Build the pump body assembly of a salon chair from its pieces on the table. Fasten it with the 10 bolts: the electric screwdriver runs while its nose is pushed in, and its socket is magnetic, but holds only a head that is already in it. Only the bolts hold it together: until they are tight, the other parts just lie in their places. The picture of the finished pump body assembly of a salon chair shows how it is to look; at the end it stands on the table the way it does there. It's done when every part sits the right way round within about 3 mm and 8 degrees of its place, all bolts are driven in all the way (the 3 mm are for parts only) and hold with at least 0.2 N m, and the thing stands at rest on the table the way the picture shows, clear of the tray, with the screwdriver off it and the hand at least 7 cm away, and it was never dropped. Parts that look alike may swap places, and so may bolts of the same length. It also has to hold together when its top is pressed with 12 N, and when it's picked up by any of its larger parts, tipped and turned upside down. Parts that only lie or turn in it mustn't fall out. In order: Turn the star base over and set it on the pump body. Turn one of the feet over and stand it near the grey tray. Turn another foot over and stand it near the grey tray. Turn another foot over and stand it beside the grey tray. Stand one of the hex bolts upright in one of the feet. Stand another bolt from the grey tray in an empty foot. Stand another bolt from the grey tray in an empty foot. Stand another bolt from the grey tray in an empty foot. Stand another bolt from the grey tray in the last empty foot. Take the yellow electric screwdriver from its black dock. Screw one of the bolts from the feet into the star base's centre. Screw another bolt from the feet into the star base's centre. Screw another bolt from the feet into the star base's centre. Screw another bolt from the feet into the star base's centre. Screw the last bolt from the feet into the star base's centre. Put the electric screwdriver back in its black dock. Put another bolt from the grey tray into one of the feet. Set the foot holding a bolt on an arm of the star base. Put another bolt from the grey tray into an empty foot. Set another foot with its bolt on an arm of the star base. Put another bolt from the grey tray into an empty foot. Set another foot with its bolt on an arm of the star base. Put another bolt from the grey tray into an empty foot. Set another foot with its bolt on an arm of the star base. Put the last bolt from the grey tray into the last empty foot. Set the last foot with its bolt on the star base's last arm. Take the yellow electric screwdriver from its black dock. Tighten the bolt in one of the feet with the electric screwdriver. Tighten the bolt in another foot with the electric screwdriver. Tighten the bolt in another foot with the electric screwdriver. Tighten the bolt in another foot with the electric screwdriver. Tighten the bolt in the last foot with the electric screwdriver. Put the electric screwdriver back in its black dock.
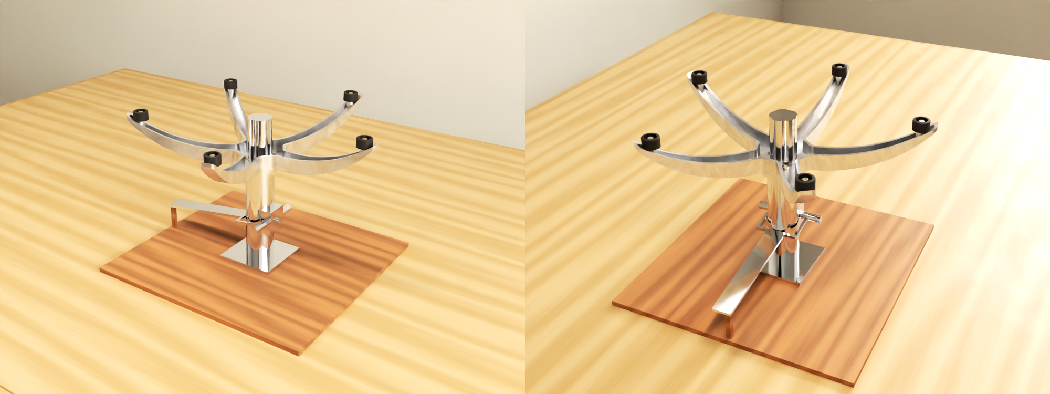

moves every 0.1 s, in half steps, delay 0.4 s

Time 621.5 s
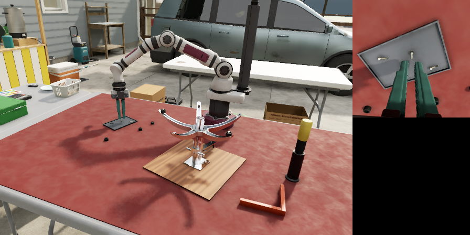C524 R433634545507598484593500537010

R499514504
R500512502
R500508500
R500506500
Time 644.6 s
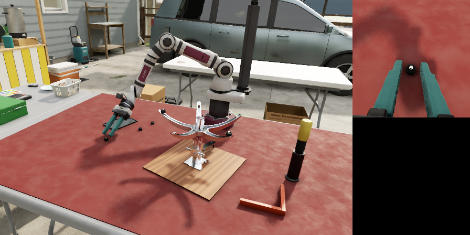C524 R426634498457559431415500553029

R500506502
R500502500500500500480
hold
hold
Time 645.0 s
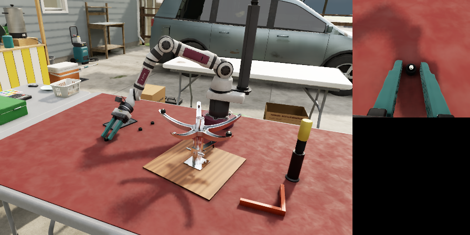C524 R426638497457559431415500553029

hold
hold
hold
hold
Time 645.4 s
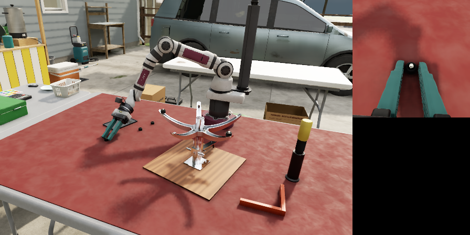C524 R426638498457559431415500553018

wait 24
R500496500
R502484500
R508470500
R523458498500498500500
R545452495500492500500
R568448492498482500500
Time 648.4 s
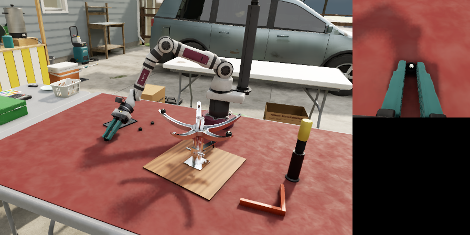C524 R426638498457559431415500553017

R583450490499472498500
R587454491499464498500
R581460490500458498500
R577464491500456500500
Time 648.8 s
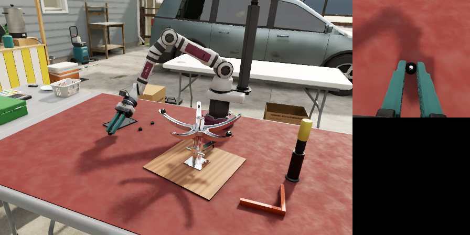C524 R432629497458559430414499551017

R573468490499456498500
R572468491499456498500
R572468491499456498500
R573470490500456500500
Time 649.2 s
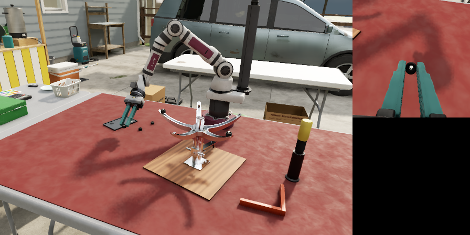C524 R447621496474559423405499532017

R571470489500456500500
R571468489499456498500
R571468489499456498500
R571468487500456498500
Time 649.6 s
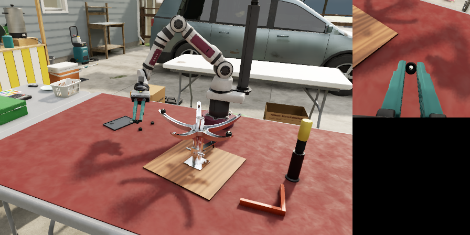C524 R464613494500559419400500500017

R571468487500458498500
R572470485499458498500
R572470485499456498500
R570470485500456498500
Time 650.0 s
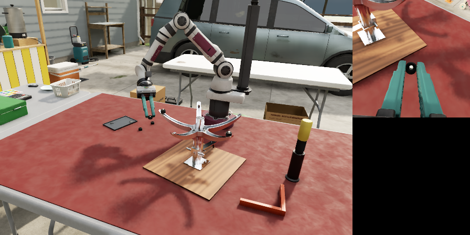C524 R478607492523559423404499471017

R570470485500456500500
R570470483498458500500
R568470482499458498500
R569470480500458498500
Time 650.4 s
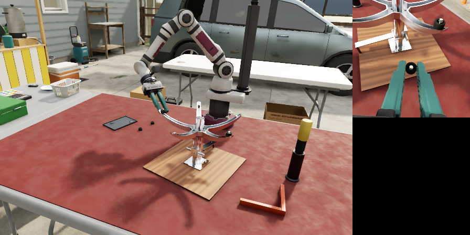C524 R493600489545559433417500444017

R569472478500458498500
R569472478499458498500
R568472476499458498500
R567474473499458498500
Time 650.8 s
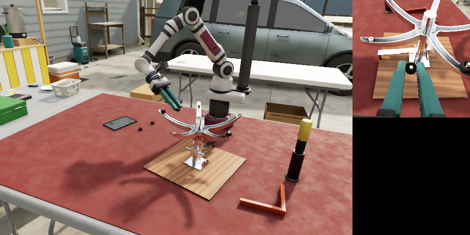C524 R505595486560559446434500425017

R569476472500458498500
R571474471500458498500
R574474467498460500500
R580476462498466500500
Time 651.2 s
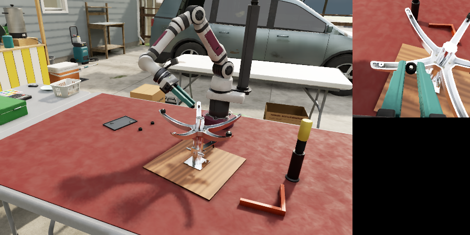C524 R520588481575559469462500408017

R578478460499474498500
R567484463499484498500
R551494472499492498500
R538506481
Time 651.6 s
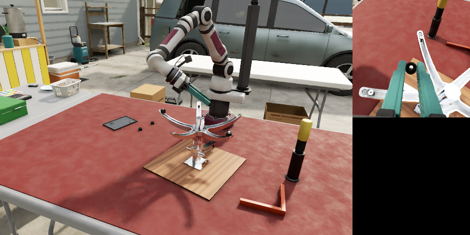C524 R533584476580559489487500401017

R524516487500498500500
R512522493
R503520497
hold
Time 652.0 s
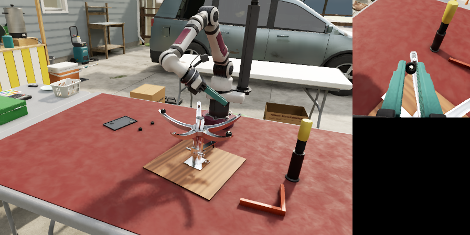C524 R547581468581558501501500400017

hold
hold
hold
hold
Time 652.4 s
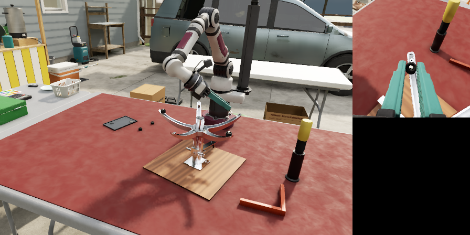C524 R550585467581558501501500400017

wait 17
R502500500
R508502500
R517502498
R527504499
R533504500
R531506500
R527506499
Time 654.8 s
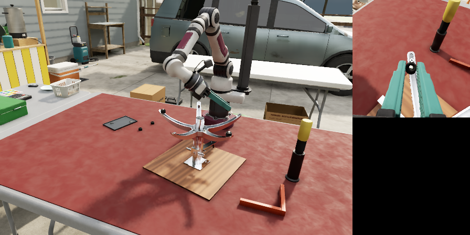C524 R550585467581559501501500400017

R516510500
R508512500
R502512500
R500510500
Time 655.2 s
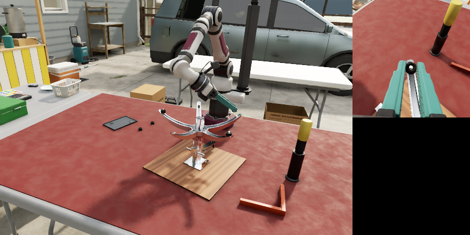C524 R556586467581559501502500400017

R500508500
R500506500
R500504500
R498504500
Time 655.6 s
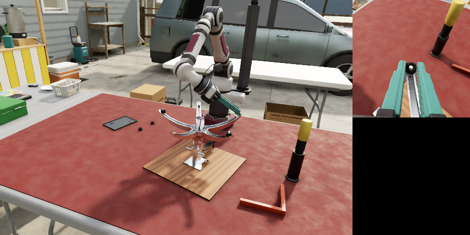C524 R559588467581559501502500400017

R496504499
hold
R498502500
hold
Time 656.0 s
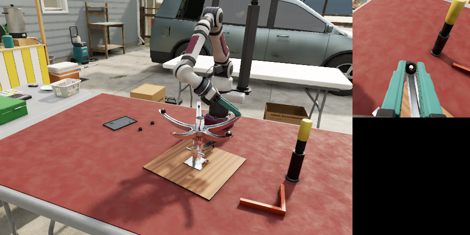C524 R559590467581559501501500400017

R502500500
R504498501
hold
R502500500
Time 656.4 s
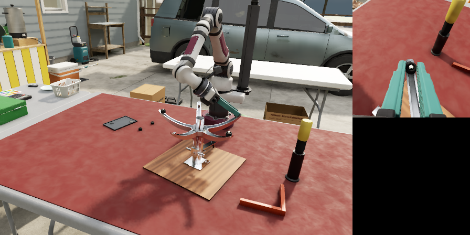C524 R558590466581559501501500400017

R500502500
R498504500
hold
hold
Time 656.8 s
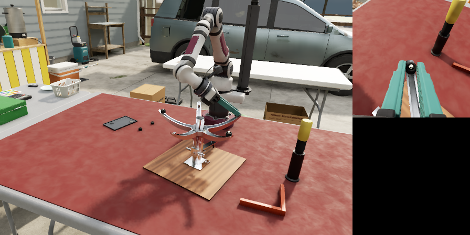C524 R559590467581559501501500400017

hold
R500502500
hold
hold
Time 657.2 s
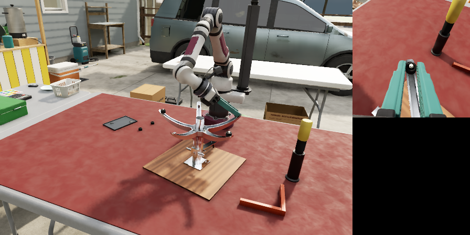C524 R559590467581558501501500400017

hold
hold
hold
hold
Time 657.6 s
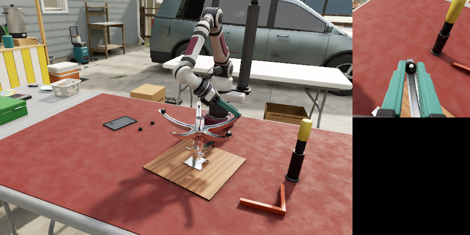C524 R559590467581558501501500400017

hold
hold
hold
hold
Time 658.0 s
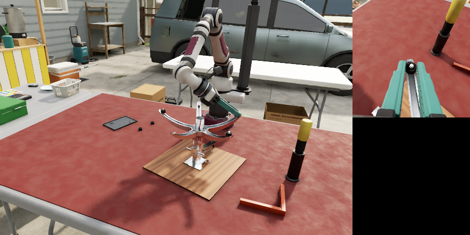C524 R559590467581558501501500400017

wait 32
R500502500500500500515
R500502500500500500508
hold
R500500500
R500498500
R500494500
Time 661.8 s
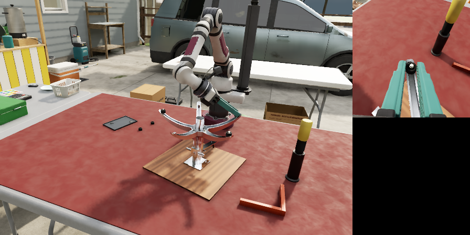C524 R559590467581558501501500400018

R500488500
R500480500
R493476502
R484474506
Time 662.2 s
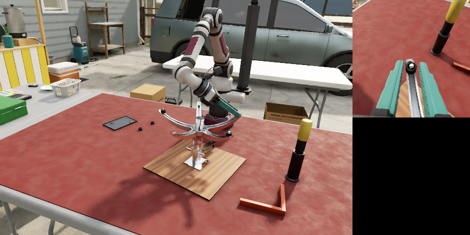C524 R559590467581558501501500400025

R468480511500502500500
R450492516502506500500
R432504524506512501475
R416512532511518505500
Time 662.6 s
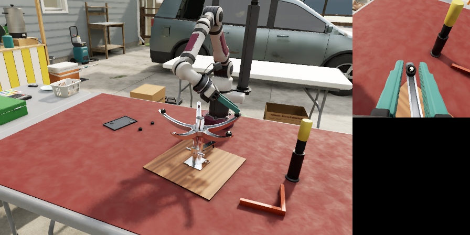C524 R558586467581559501501500400025

R413516536515526508500
R416518537518532509500
R425520535520534509500
R430520534520534509500
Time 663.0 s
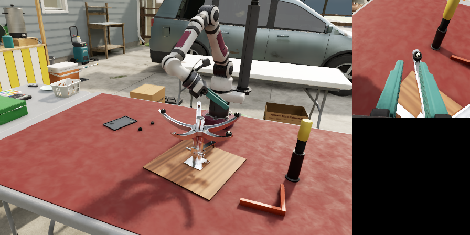C524 R546585471581559497495502400025

R434520533518534511500
R436520533518534511500
R435520535520534511500
R435520537520536509500
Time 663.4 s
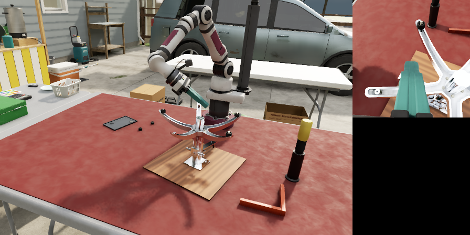C524 R530588478576564487472514405000

R437520538520536509500
R439520538520534511500
R439522538520534511500
R438522540518536511500
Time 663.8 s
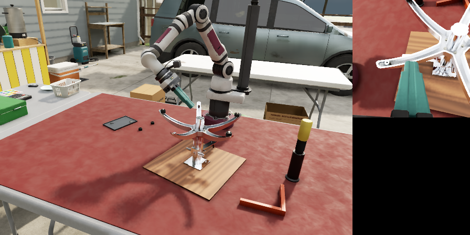C524 R518592484568570479452522415000

R440522541518536511500
R442522543520536511500
R442522543520536509500
R442522543520534509500
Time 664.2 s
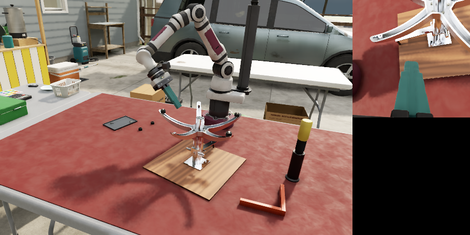C524 R504596493557578473429529436000

R441524545520534511500
R443524545520536511500
R445524546520536511500
R445524546520536511500
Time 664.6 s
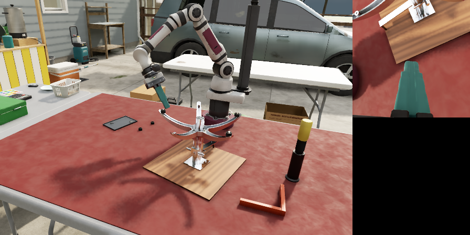C524 R494600501546584470415531457000

R445524548518536511500
R446524550518536509500
R448526551520536509500
R450526551520536511500
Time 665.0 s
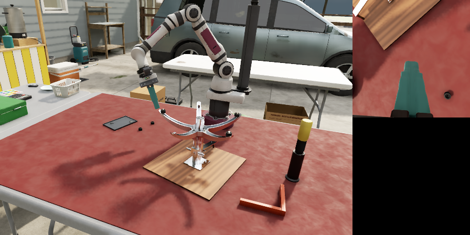C524 R483604510533590472406529483000

R450526551520536511500
R449526553520534511500
R451526554520534511500
R453528554520536509500
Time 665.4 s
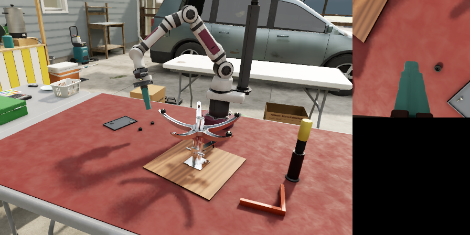C524 R472609519522595477404525510000

R450530560520536509500
R446536567520534511500
R445540571518530511500
R447542569513524507500
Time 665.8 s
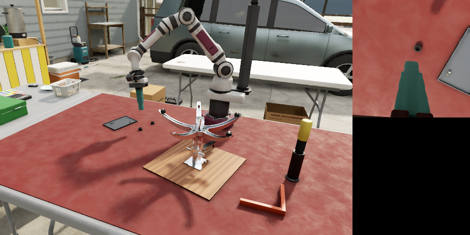C524 R461615531510599488409514539000

R454542561509516506500
R465542547505508505500
R478538530503504503500
R488534514
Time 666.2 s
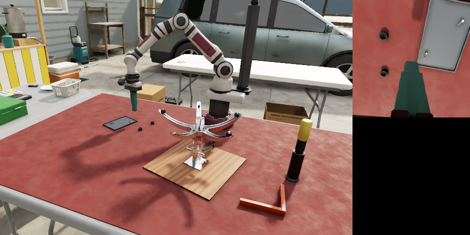C524 R452622543504600497419504558000

R495524505
hold
hold
hold
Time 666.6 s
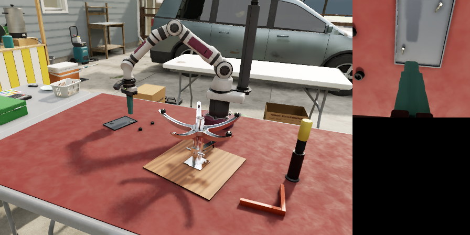C524 R445631553502600501424501565000

hold
hold
hold
hold
hold
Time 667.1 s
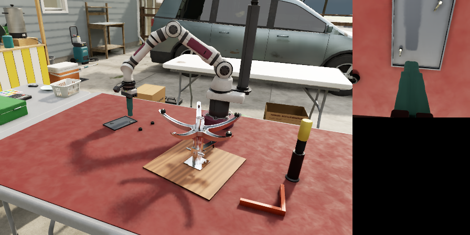C524 R444633553501600501424500565000

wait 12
R500502500
R500510500
R500518500
R500522500
R500524500
R498520500
R500514500
R505506503
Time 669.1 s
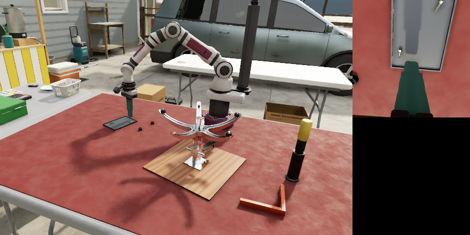C524 R444635553501600501424500565000

R510502509
R514500512
R515500514
R517502515
